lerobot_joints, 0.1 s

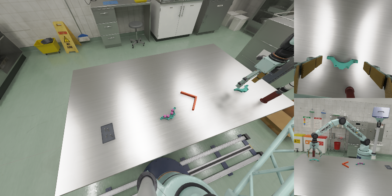R joints 3 53 72 0 54 119, 986 -52 53, 1 0 -100, 85 -53 1, 166. Torso joints 8. Base. Head 38 56. Camera 36 254 666, 44 35 -83, 62 -79 0
{"j1.pos": 3.0, "j2.pos": 53.4, "j3.pos": 72.2, "j4.pos": 0.1, "j5.pos": 54.4, "j6.pos": 119.3, "grip.pos": 94, "t1.pos": 8.4, "forward.pos": 0.0, "left.pos": 0.0, "turn_left.pos": 0.0, "pan.pos": 38.1, "tilt.pos": 55.8}

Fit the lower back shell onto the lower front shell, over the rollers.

{"j1.pos": 3.1, "j2.pos": 53.5, "j3.pos": 72.4, "j4.pos": 0.1, "j5.pos": 54.1, "j6.pos": 119.3, "grip.pos": 94, "t1.pos": 8.4, "forward.pos": -0.1, "left.pos": 0.1, "turn_left.pos": 0.0, "pan.pos": 38.1, "tilt.pos": 55.8}
